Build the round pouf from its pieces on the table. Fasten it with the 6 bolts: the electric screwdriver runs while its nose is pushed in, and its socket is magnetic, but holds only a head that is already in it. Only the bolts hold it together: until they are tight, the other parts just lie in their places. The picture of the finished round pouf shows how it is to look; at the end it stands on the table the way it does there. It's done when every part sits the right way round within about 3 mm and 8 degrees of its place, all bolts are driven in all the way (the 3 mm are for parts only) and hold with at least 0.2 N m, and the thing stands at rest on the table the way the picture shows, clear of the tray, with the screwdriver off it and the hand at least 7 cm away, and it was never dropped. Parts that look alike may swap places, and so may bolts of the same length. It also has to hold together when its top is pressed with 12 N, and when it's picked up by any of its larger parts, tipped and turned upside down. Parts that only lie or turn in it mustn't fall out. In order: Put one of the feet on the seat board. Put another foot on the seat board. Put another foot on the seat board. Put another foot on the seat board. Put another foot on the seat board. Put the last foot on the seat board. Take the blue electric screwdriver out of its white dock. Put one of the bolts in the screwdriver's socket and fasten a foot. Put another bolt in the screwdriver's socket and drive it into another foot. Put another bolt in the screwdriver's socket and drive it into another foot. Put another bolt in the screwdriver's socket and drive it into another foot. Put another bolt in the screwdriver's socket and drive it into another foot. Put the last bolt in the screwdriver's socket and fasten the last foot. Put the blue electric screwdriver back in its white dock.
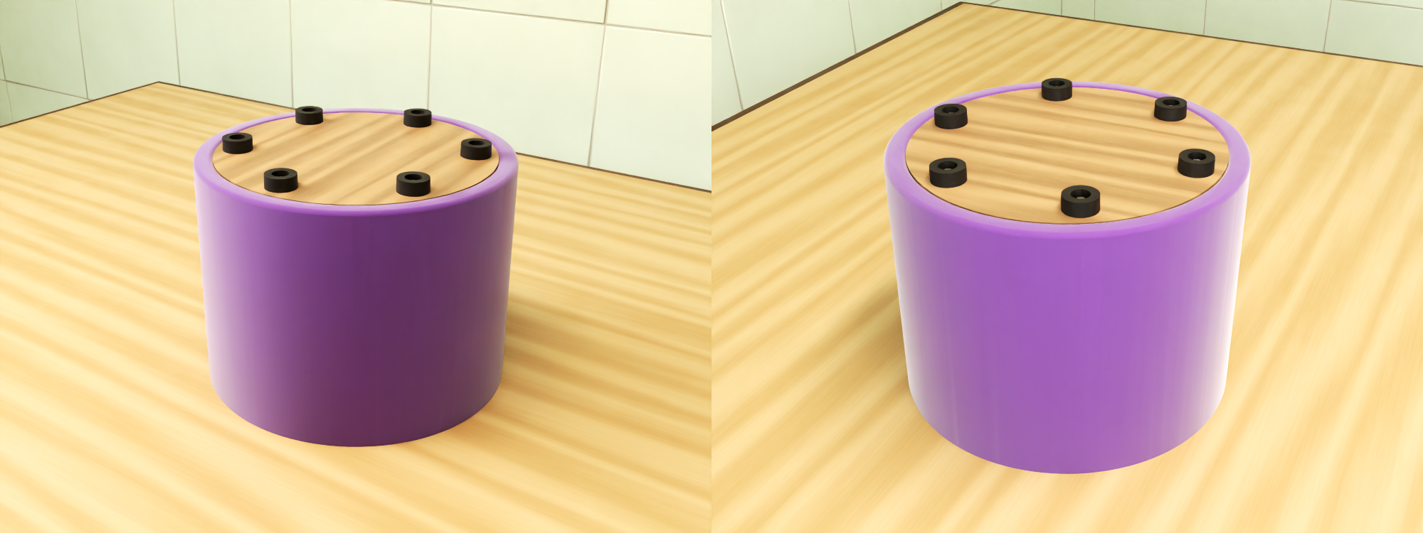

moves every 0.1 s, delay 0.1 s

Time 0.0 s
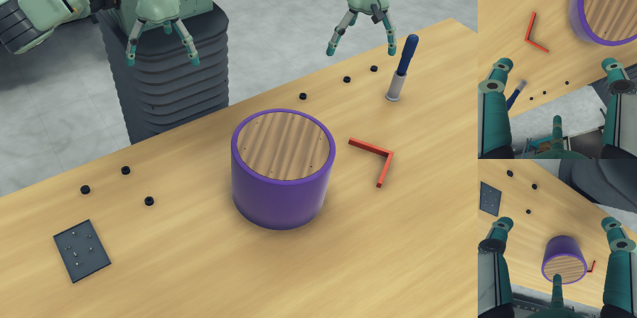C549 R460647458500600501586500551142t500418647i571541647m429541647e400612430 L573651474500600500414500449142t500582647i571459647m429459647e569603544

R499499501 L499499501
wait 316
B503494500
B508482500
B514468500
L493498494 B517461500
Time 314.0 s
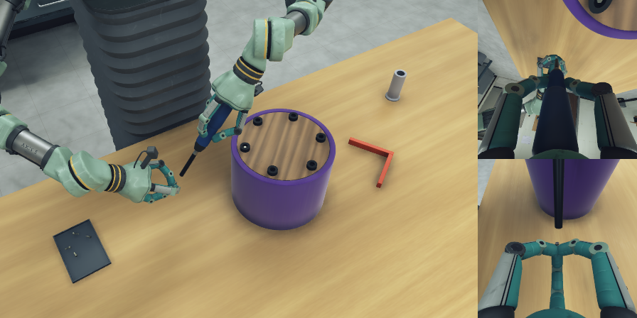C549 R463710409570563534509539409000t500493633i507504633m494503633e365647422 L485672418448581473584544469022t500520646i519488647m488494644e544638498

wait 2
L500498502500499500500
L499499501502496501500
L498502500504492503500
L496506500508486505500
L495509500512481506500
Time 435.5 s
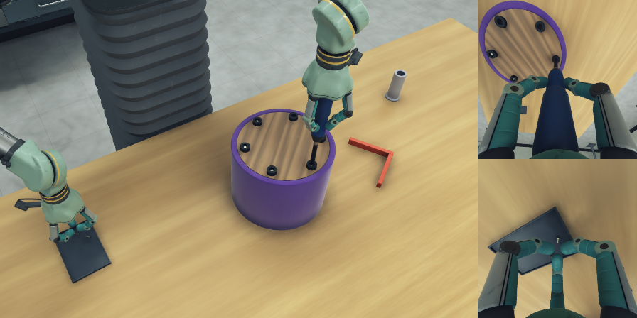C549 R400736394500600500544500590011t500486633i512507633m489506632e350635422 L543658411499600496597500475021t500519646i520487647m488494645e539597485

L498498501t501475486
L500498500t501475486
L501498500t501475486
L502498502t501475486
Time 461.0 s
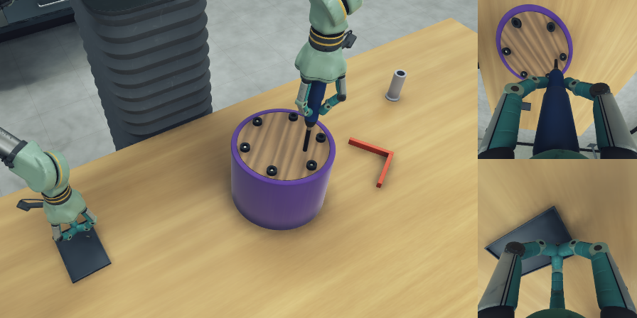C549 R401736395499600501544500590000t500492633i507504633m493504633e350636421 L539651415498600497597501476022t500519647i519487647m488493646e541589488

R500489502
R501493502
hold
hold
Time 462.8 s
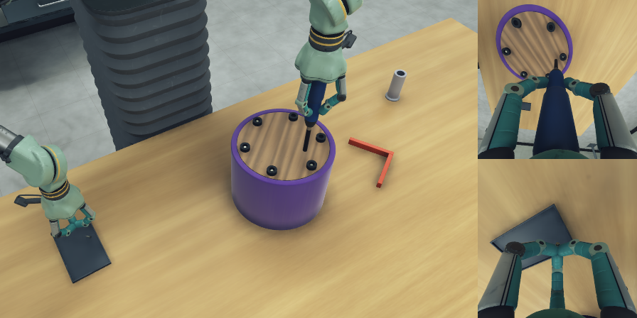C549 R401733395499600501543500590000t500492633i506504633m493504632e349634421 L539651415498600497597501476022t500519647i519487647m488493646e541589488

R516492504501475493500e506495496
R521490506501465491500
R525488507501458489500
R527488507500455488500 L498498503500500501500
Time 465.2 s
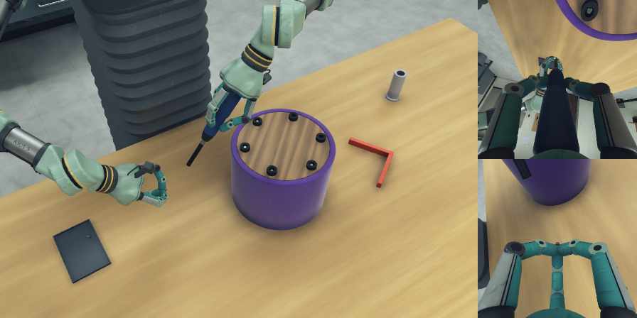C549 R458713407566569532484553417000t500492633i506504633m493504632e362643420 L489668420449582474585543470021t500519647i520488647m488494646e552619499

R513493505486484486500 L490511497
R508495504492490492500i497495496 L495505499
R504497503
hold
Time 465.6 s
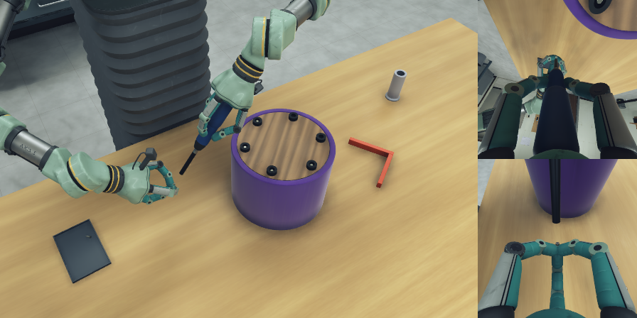C549 R462711409570563534509540409000t500492633i506504633m493504632e364647421 L485672418449582474585543470021t500519647i520488647m488494646e549622497

Ri497495497 L500498502t500474485
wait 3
R500498502499500500500
Li470521477
hold
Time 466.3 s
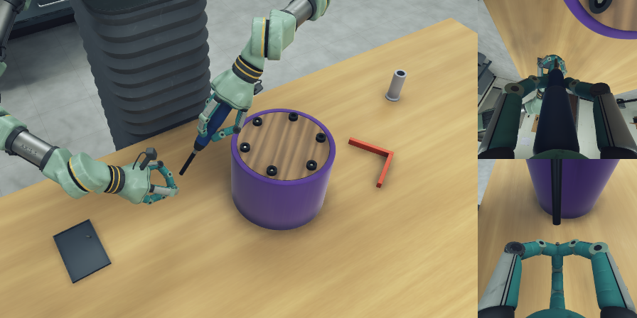C549 R463711409570563535509540409000t500492633i506504633m494504632e364647421 L485672418449582473585543470021t500519647i520488647m488494646e549622496

hold
hold
Lm527514479
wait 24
L500498502
L499500501502497501500
L498503501505493502500
L496507499508486504500
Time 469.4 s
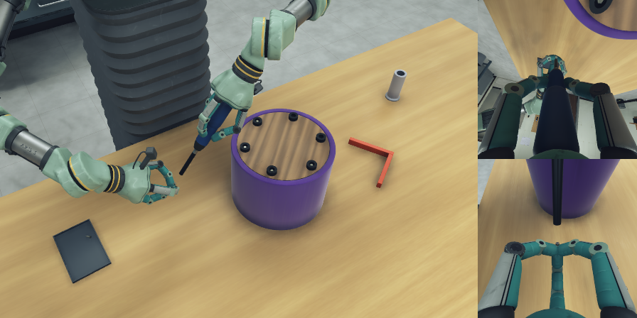C549 R463711409570563534509539408000t500492633i506504633m494504632e364647421 L485672418449582473585543470021t500519647i520488647m488494646e549622496

L495510498511482506500
L494511498513478507500
L494510498514477507500
L496507499512479506500
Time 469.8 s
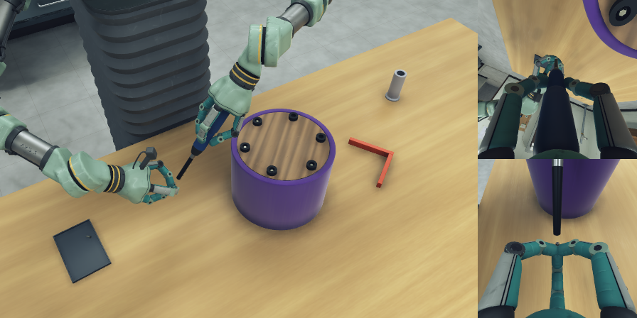C549 R463711409570563534509539408000t500492633i506504633m494504632e364647421 L483676417449582474586551493021t500519647i520488647m488494646e547625495

L498503500511482505500
L500501501513479506500
L500501502516474508500
L501501503517471508500
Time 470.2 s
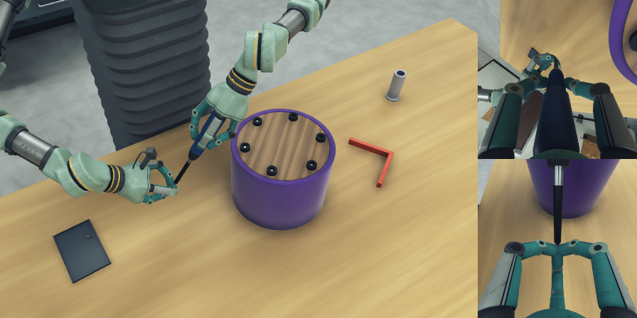C549 R462711409570563534509539408000t500492633i506504633m494504632e364647421 L482678416450582473581556519021t500519647i520488647m488494646e545628494

R500498501 L500500502515475507500
L499498501503496501500
L498497500489519495500
Ri498495497 L497496501478536489500
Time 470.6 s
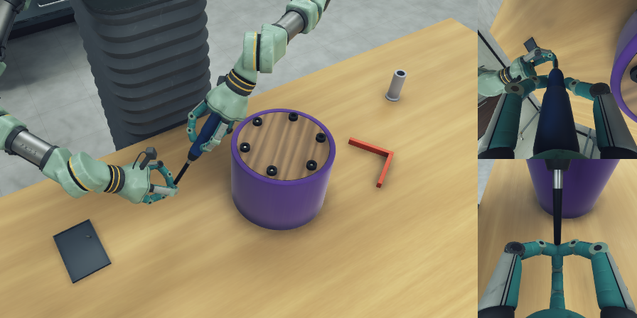C549 R462711409570563534509539408000t500492633i506504633m494504632e364647421 L482679416450583473565556552021t500519647i520488647m488494646e545629494

L496497502474542488500
L496497503473544487500
L497498504473543488500
L497498504474543488500
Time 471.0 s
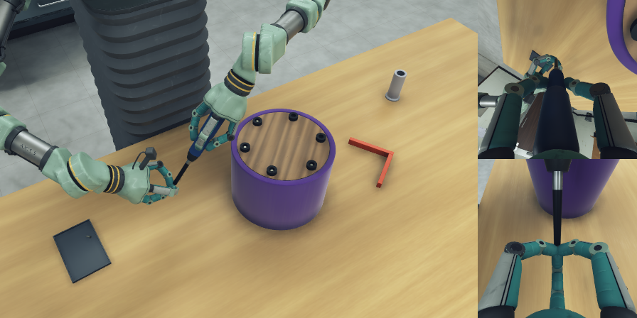C549 R462711408570563534509539408000t500492633i507504633m494504632e364647421 L481679416450582473584554508021t500519647i520488647m488494646e545627494

L498499504474543488500
R501499502i495497496 L499498504474543487500
L499498504473544487500
Ri496497497 L499498504474544487500
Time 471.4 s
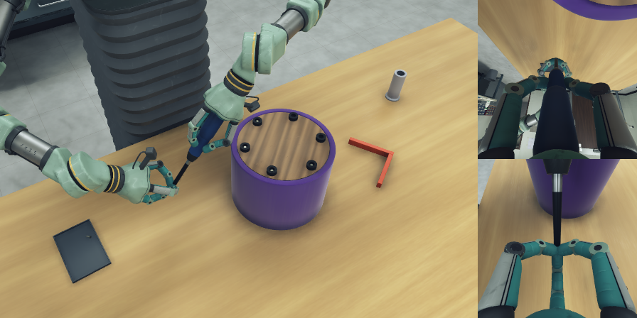C549 R462711409570563534509539408000t500492633i507504633m494504632e364647421 L480679417448581474579534449021t500519647i520488647m488494646e545626494

Ri495497496 L499498503476541488500
L499498502490517495500m527513480
L500498500507489504500
Ri496497497 L500498500520467510500
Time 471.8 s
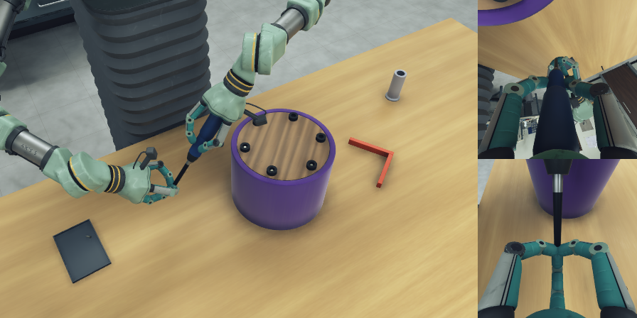C549 R463711409570563534509539408000t500492633i506504633m494504632e364647421 L480679417447581475544501410021t500519647i520488647m488494646e545625493

L501498500526458512500
L501498500527456513500
L502499500527457513500
L502500501526457513500
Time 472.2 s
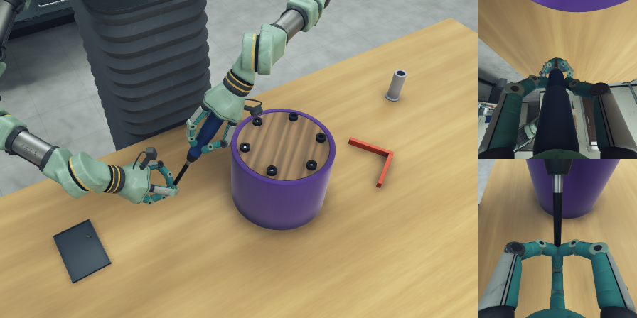C549 R463711409570563534509539408000t500493632i506504633m494504632e364647421 L480679416448581474572526436021t500519647i520488647m488494646e545626494

Ri495497496 L503500501526457512500
L503500502527457513500
L503500501527456513500
L503500501527456513500
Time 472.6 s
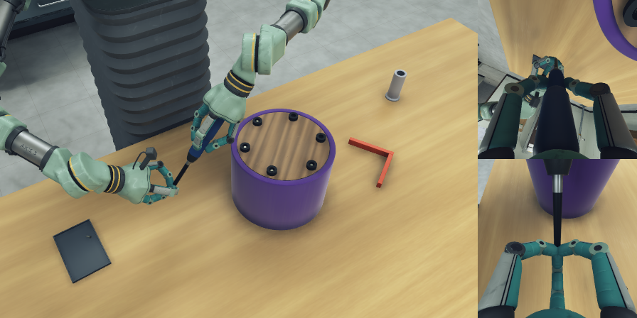C549 R462711409570563534509539408000t500493632i506504633m494504632e364647421 L481679416449582473586551492021t500519647i520488647m488494646e545628494

L502499502525460512500
Rm505497497 L500498502510484505500
L499497502493512497500
L498496502479533490500
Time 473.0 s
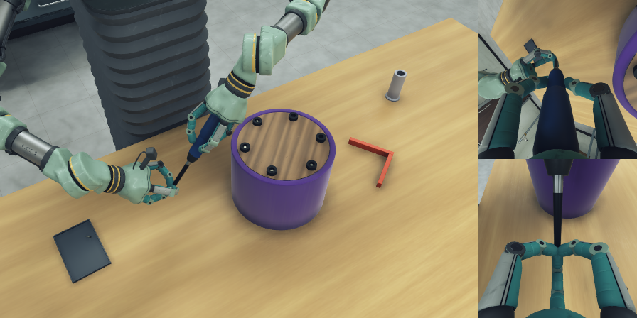C549 R463711409570563534509539408000t500493632i506505633m493504632e364647421 L482680416450583474566556550021t500519647i520488647m488494646e544630494

L497496502474542488500
L498496503473544487500
L498496503474542488500
L501495503482530492500
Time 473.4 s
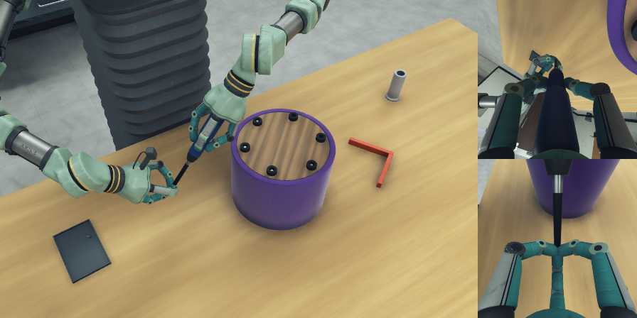C549 R463711409570563534509539408000t500493632i506505633m494504632e364647421 L481679416449582473585552500021t500519647i520488647m488494646e545628494

L503493504
L506489505497505499500
L508485506
R500498501 L508482505
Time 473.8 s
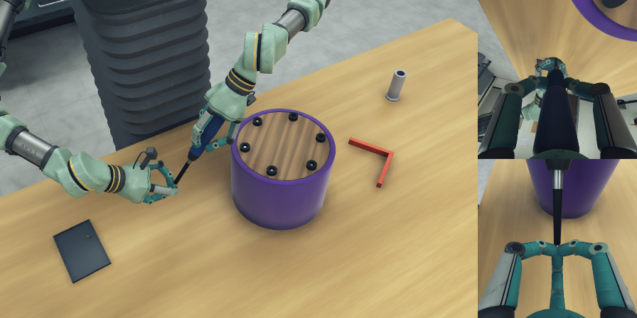C549 R463711409570563534509539408000t500493632i506504633m494504632e364647421 L481678416448581474585544470021t500519647i520488647m488494646e546626494

L508480504
L505484503
hold
hold
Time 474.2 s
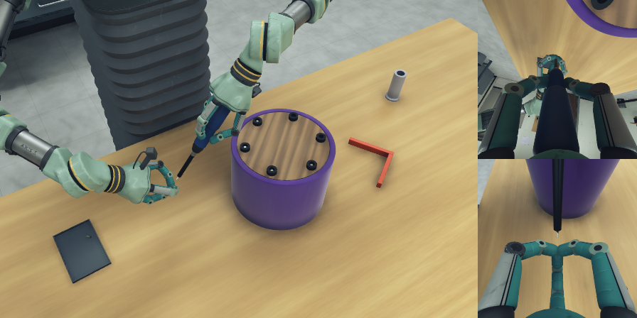C549 R463711409570563534509539408000t500493632i506504633m494504632e364647421 L484672417448581473585544469021t500519647i520488647m488494646e548623496

R500499502
hold
hold
hold
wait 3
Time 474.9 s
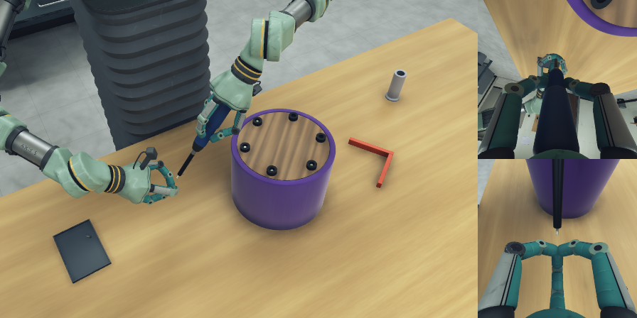C549 R463711409570563534509539408000t500493632i506504633m494504632e364647421 L484672417448581474584544469021t500519647i520488647m488494646e548623496

hold
hold
hold
hold
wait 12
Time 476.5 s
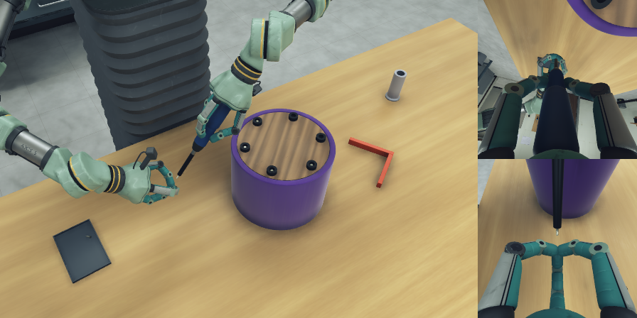C549 R463711409570563534509539408000t500493632i506504633m494504632e364647421 L484672417448581474584544469021t500519647i520488647m488494646e548623496

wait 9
Li470522477
hold
hold
hold
Lm526513481
hold
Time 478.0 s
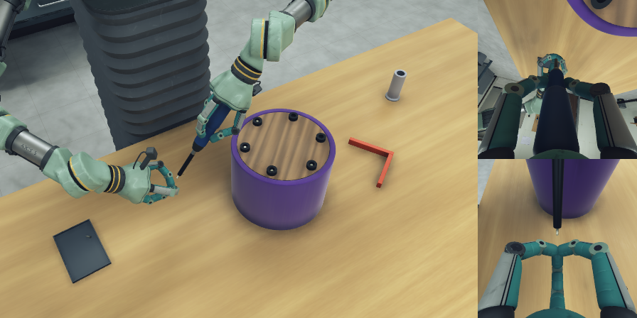C549 R463711409570563534509539408000t500493632i506504633m494504632e364647421 L484672417448581474584544469021t500519647i520488647m488494646e548623496

hold
hold
hold
hold
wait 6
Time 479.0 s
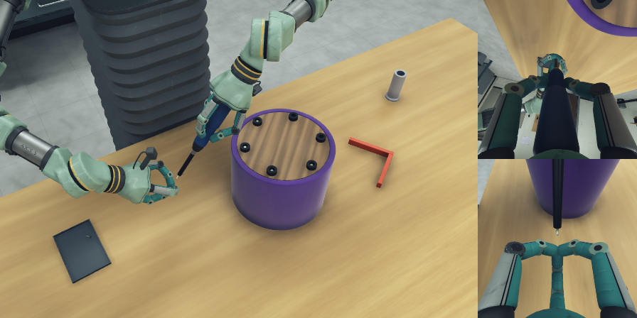C549 R463711409570563534509539408000t500493632i506504633m494504632e364647421 L484672417448581474584544469021t500519647i520488647m488494646e548623496

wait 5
Lt501474485
Lt501474485
Lt501474485
L502495502t501474485
L504491503t501474485
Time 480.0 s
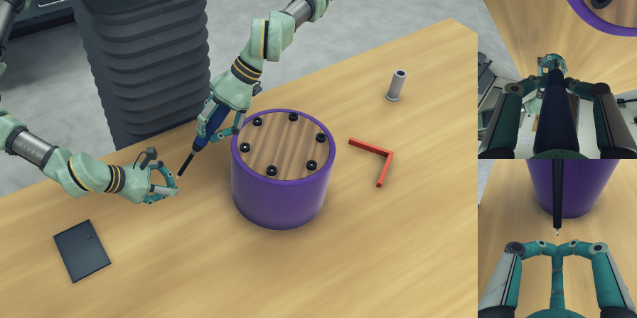C549 R463711409570563534509539408000t500493632i506504633m494504632e364647421 L484672417448581474584544469021t500519647i520488647m488494646e548623496

L511482506500500499500t501474485
L517473509501500498500t501474485
L524466513502500496500t501474485
R499498501500500501500 L527465517503500494500t501474485
